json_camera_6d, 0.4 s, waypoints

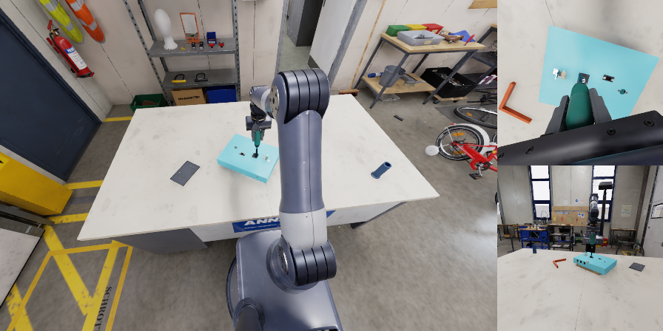R 43 -134 812, 0 59 81, -99 9 -6, 31. Base. Head -6 54. Camera 801, 0 -59 -81
{"arm": {"position": [0.043, -0.134, 0.812], "rotation": [0.113, 0.801, -0.588, -0.994, 0.093, -0.064], "gripper": 0.031}, "base": [0.000, 0.000, 0.000], "head": [-0.103, 0.941]}

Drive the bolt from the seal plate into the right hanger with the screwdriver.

{"arm": {"position": [0.039, -0.132, 0.810], "rotation": [0.113, 0.802, -0.587, -0.994, 0.092, -0.067], "gripper": 0.001}, "base": [0.000, 0.000, 0.000], "head": [-0.104, 0.941]}
